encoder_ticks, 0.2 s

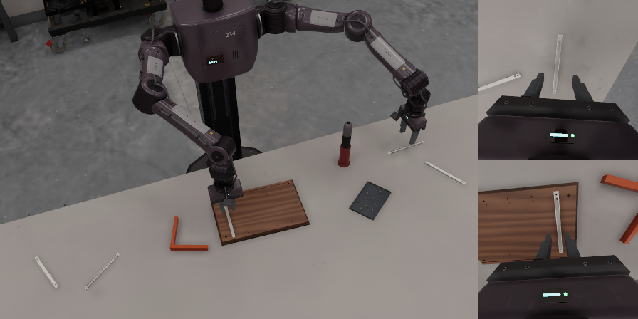R joints 97 17 -122 69 -63 16 -33, 578 -135 838, 0 0 -100, -5 -100 0, 26. L joints 94 61 -128 47 -65 24 -5, 474 619 828, 0 0 -100, -100 -7 0, 56. Torso joints 715. Base. Camera 1668 -314 2324, -65 14 -75, 29 95 -7
3146,2244,656,2832,1328,2233,1671,26,3112,2739,594,2579,1314,2326,1993,56,715,0,0,2048

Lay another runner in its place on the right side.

3146,2244,656,2832,1328,2233,1671,26,3108,2741,596,2584,1322,2320,1993,22,715,0,0,2048
